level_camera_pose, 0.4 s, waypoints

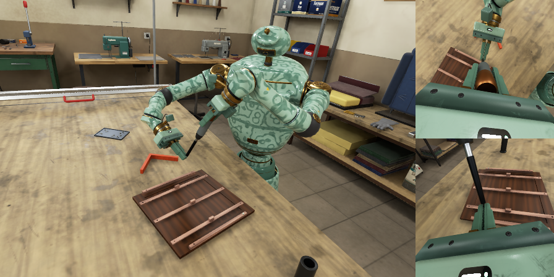R -54 496 818, 68 50 -54, -55 -15 -82, 2. L 22 338 796, -54 81 22, 55 15 82, 30. Base. Camera 598, 4 45 89, 100 -8 0
R487624454568550446445485418002 L505585449446581522555515582030 B500500500

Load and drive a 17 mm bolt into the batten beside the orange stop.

R486624455568549446445485418016 L505584449446581522555515582000
